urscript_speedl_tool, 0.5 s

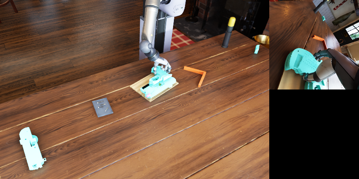R 158 841 1089, 0 100 -10, 99 1 16, 54, tips 13 7 105, 20 73 106, 5 73 106, -9 36 47. Base. Camera 884, 1 67 74, 100 -1 0

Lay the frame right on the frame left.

speedl(in_tool([0.000, -0.001, 0.007, -0.01, 0.07, -0.01]), a=5)
rq_move(131)
set_thumb([0.000, 0.000, 0.000])
set_index([0.000, 0.000, 0.000])
set_middle([0.000, 0.000, 0.000])
set_ring([0.000, 0.000, 0.000])
set_base([0.000, 0.000, 0.000])
